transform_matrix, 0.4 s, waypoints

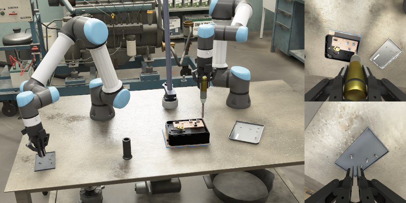R 521 -711 68, 10 13 -99, -75 66 1, 8. L 389 103 294, 0 -1 -100, -16 99 -1, 36. Camera 2127 -377 1045, -90 11 -43, 14 99 -3
right matrix: -0.656 -0.749 0.097 0.521 -0.737 0.663 0.131 -0.711 -0.162 0.014 -0.987 0.068; gripper: 0.008
left matrix: -0.987 -0.158 0.005 0.389 -0.158 0.987 -0.008 0.103 -0.003 -0.009 -1.000 0.294; gripper: 0.036

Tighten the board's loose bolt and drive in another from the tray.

right matrix: -0.601 -0.789 0.132 0.526 -0.773 0.615 0.155 -0.723 -0.203 -0.009 -0.979 0.056; gripper: 0.009
left matrix: -0.987 -0.158 0.006 0.389 -0.158 0.987 -0.007 0.103 -0.005 -0.008 -1.000 0.295; gripper: 0.027
